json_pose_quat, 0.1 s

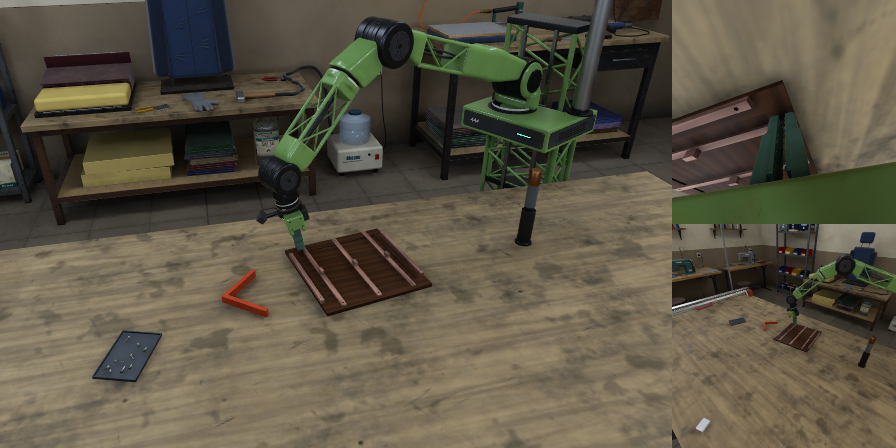R 1035 5 10, -18 8 -98, -36 -93 -1, 6. Base. Camera 1822 1109 874, -55 -67 -50, -77 64 -1
{"arm": {"position": [1.035, 0.005, 0.010], "rotation": [0.021, -0.978, 0.184, 0.096], "gripper": 0.006}, "base": [0.000, 0.000, 0.000]}

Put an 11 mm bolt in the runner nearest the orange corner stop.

{"arm": {"position": [1.034, 0.004, 0.008], "rotation": [0.028, -0.957, 0.272, 0.091], "gripper": 0.000}}
